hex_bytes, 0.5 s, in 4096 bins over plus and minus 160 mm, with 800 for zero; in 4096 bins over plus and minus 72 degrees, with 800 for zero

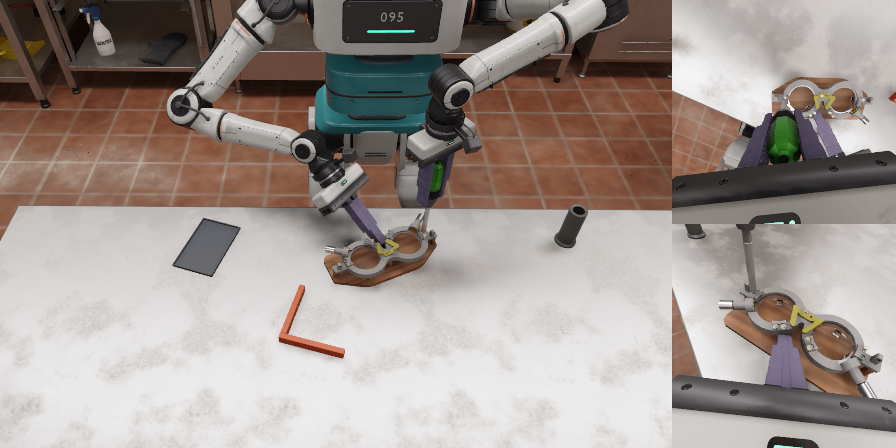R 100 959 819, 60 64 -47, -62 0 -79, 0. L 197 816 819, 0 100 0, -82 0 -57, 33. Base. Camera 984, 0 74 67, 100 0 0

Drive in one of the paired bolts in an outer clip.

800800800800800800FFF800800800800800800EC5800800800
